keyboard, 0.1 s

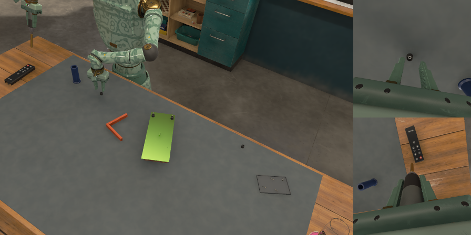R -742 883 1524, -15 95 -26, -86 0 50, 33. L -340 1127 1294, 0 100 -1, -96 0 28, 32. Base. Camera 1930, 7 71 70, 100 -9 0

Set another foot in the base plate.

R> x10 L> d1 f4
